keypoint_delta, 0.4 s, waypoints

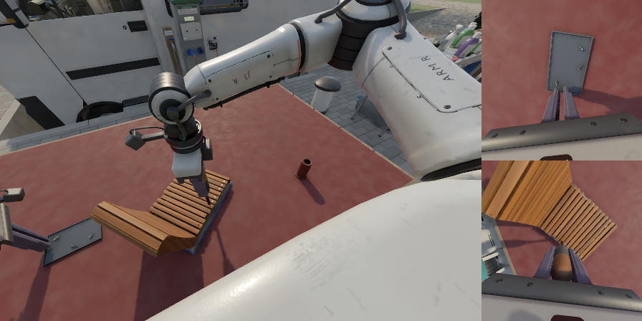R -105 390 234, 1 100 0, -13 0 99, 33. L -582 519 117, -3 100 -3, 73 0 -68, 10. Base. Head -25 50. Camera 552, 0 77 64, 100 0 0

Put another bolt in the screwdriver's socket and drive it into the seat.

R500503500496501533505501467 L500500500 B500500500
